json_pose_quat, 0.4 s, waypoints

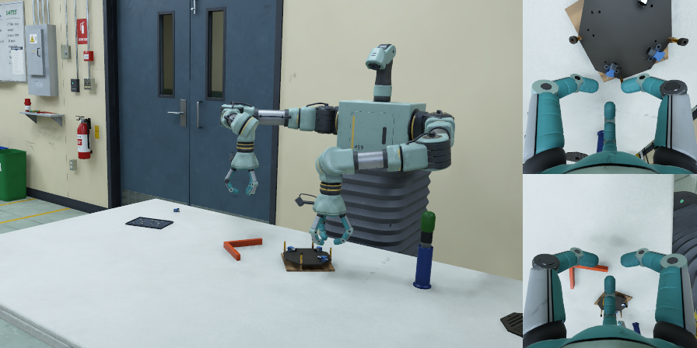R 435 -314 147, -1 0 -100, -63 77 1, 36, tips 0 -26 132, 22 12 133, -22 13 133. L 545 73 78, 0 0 -100, -68 -73 0, 36, tips 0 26 132, 23 -13 133, -22 -13 133. Base. Camera 1809 721 538, -80 -57 -18, -58 81 3
{"right": {"position": [0.435, -0.314, 0.147], "rotation": [0.002, 0.336, -0.942, -0.003], "gripper": 0.036, "thumb": [0.000, -0.026, 0.132], "index": [0.022, 0.012, 0.133], "middle": [-0.022, 0.013, 0.133]}, "left": {"position": [0.545, 0.073, 0.078], "rotation": [0.001, 0.931, -0.366, 0.001], "gripper": 0.036, "thumb": [0.000, 0.026, 0.132], "index": [0.023, -0.013, 0.133], "middle": [-0.022, -0.013, 0.133]}, "base": [0.000, 0.000, 0.000]}

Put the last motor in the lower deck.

{"right": {"position": [0.417, -0.468, 0.110], "rotation": [0.001, 0.247, -0.969, -0.005], "gripper": 0.035, "thumb": [0.000, -0.027, 0.132], "index": [0.022, 0.013, 0.133]}, "left": {"position": [0.503, 0.163, 0.163], "middle": [-0.023, -0.013, 0.133]}}
